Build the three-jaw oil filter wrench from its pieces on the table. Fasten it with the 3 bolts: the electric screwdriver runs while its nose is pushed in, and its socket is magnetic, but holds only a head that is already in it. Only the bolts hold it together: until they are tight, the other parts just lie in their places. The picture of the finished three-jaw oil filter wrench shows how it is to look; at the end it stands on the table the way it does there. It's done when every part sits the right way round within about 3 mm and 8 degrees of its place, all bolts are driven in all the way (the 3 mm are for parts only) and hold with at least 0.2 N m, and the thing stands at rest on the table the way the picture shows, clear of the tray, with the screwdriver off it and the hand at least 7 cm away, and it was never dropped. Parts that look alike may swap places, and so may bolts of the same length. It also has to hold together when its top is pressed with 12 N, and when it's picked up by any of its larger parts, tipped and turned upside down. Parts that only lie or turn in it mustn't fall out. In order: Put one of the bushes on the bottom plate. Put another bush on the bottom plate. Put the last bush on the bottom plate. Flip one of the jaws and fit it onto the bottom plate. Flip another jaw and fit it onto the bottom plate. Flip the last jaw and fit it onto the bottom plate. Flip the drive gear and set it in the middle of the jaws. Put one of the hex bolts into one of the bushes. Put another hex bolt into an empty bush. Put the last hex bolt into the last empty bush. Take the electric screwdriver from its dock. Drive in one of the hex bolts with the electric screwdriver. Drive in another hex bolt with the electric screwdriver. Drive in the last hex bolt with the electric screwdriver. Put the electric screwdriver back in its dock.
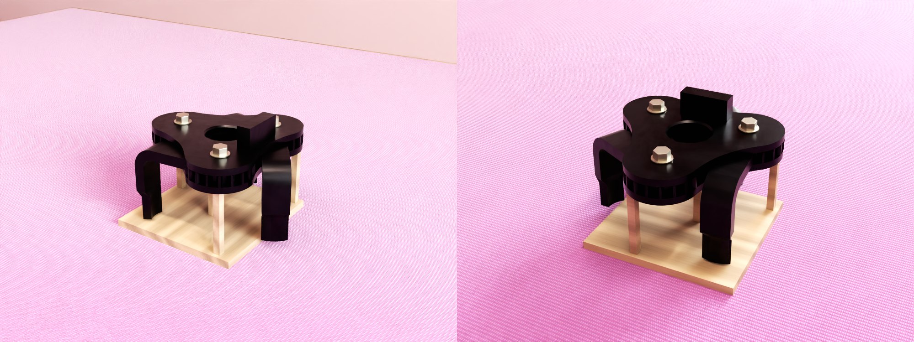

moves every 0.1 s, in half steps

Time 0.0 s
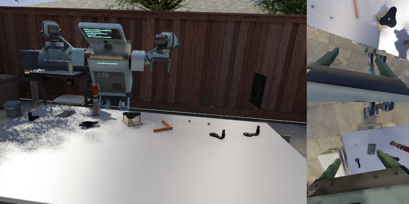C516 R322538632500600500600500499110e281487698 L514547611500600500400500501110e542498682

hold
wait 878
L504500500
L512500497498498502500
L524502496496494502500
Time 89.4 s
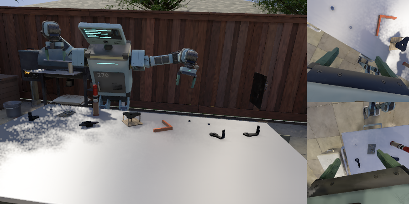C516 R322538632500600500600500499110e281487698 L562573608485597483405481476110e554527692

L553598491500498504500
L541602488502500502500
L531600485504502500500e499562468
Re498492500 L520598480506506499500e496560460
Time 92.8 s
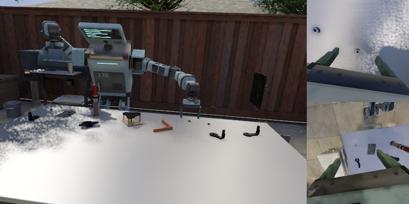C516 R322538632500600500600500499110e281487698 L570623587499600499400499501110e545555659

L500500500500500500496
hold
L500502498500500500487
hold
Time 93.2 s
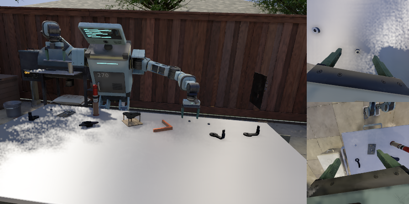C516 R322538632500600500600500499110e281487698 L570623587499600499400499501094e545555659

L500504500500500500481
L500506502
L500506502500500498474
L502506500
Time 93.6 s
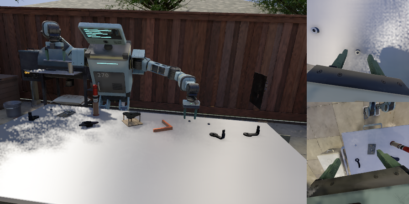C516 R322538632500600500600500499110e281487698 L570624587500600499400500501055e545555659

L502506500502500500474
L500504500
L500506500500500500487
L500512500
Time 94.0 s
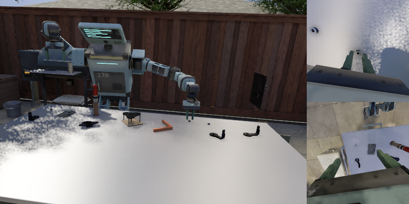C516 R322538632500600500600500499110e281487698 L571626587500600500400500501027e545556658

L500516500
L498518500
L500514500
hold
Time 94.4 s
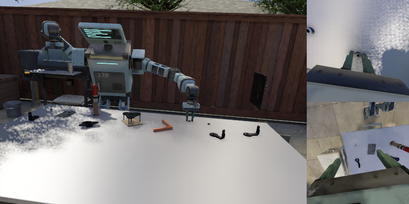C516 R322538632500600500600500499110e281487698 L571629587500600500400500501027e544557658

hold
L500500502500500500484
hold
L500500500
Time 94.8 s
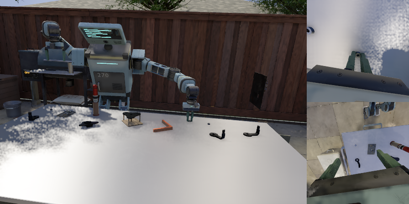C516 R322538632500600500600500499110e281487698 L571629588500600500400500501015e544557658

hold
hold
L500500500500500500494
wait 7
L500498500
L500492500
L500480500
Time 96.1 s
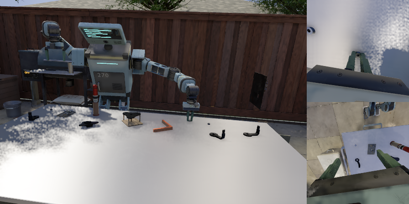C516 R322538632500600500600500499110e281487698 L571628588500600500400500501015e544557658

L496466500
L486454497
L459452492500502500504
L431458488
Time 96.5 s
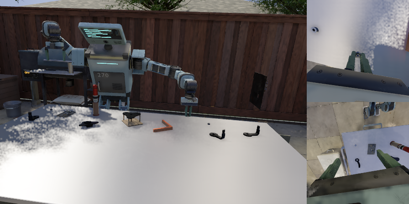C516 R322538632500600500600500499110e281487698 L564618586500600499400500502015e546554660

L410468486
L402476487e500490498
L398480485
L396480485
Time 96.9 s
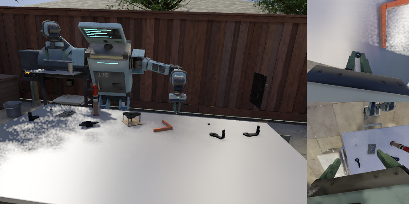C516 R322538632500600500600500499110e281487698 L543613583501600500400501502015e546552660

L394484485
L396484485
L398484485
L398484487e479502464
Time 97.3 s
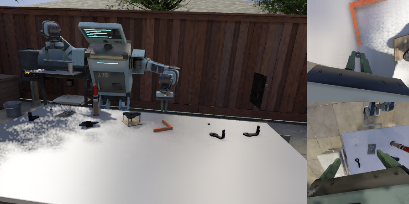C516 R322538632500600500600500499110e281487698 L521609580500600500400500502015e543554655

L398486485
L400484483
L400484483
L400484485e464502451
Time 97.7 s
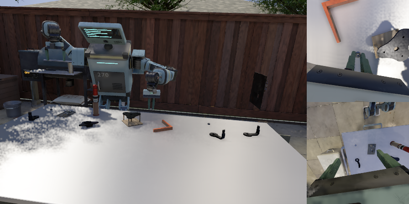C516 R322538632500600500600500499110e281487698 L499606577500600500400500502015e537555645

L405486488
L413492492
L427504492
L443518493
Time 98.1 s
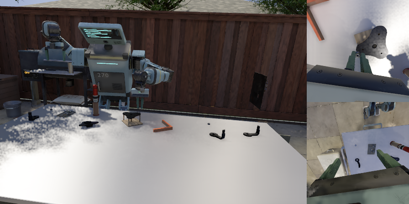C516 R322538632500600500600500499110e281487698 L481605575500600500400500502015e528556636

L467522495
L488522497
L498514498
hold
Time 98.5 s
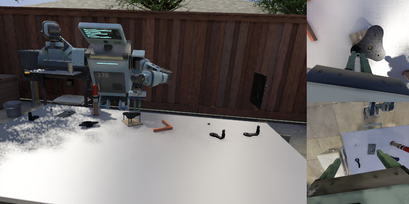C516 R322538632500600500600500499110e281487698 L478609574500600500400500502015e526558634

hold
hold
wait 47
L500504500
L500510502
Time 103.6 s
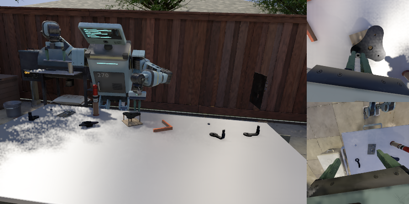C516 R322538632500600500600500499110e281487698 L478609574500600500400500502015e526558634

L500516502
L500518500
L500516500
L500514500
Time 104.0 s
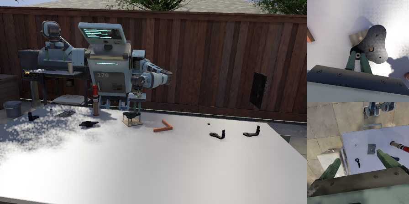C516 R322538632500600500600500499110e281487698 L478613574500600500400500502015e526560635

L500508500
L500504500
hold
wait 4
L500502500500500500515
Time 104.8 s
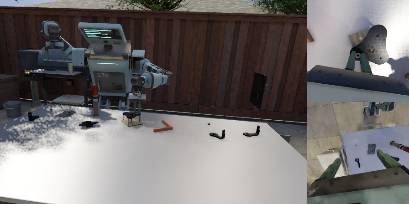C516 R322538633500600500600500499110e281487698 L478614574500600500400500502015e526560635

L500502500500500500510
hold
hold
hold
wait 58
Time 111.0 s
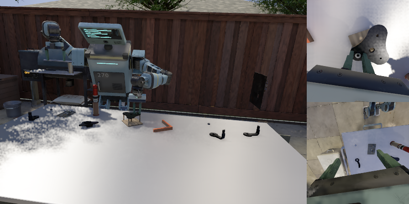C516 R322538632500600500600500499110e281487698 L478614574500600500400500502025e526561635

R496502498
R490506497500502500500
R479512494498506498500
R469520493498508498500
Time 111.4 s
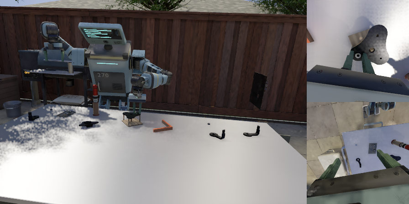C516 R319540631501600499600499496110e280489698 L478614574500600500400500502025e526561635

R459528492496510498500
R453536490496512496500e475536510
R449544489498512496500
R447554487498512496500
